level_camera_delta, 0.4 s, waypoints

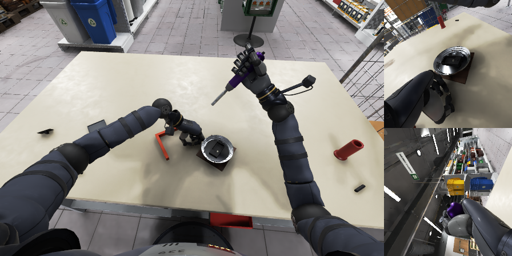R 134 226 443, -72 -70 -3, -10 6 99, 0, tips 35 61 104, 20 35 72, 6 35 71, -9 32 64, -22 31 61. L 4 605 365, 3 97 -22, -99 0 -17, 1, tips 18 -35 106, 18 -59 107, 6 -43 74, -10 -40 66, -21 -39 59. Base. Camera 1360, 0 80 61, 100 0 0

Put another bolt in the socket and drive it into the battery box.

R500499500500500500500t499511494i502510482m501507482r500511489l499511490 L500503499500500500499t500498499i500503499m500500500r500500500l500500500 B500500500
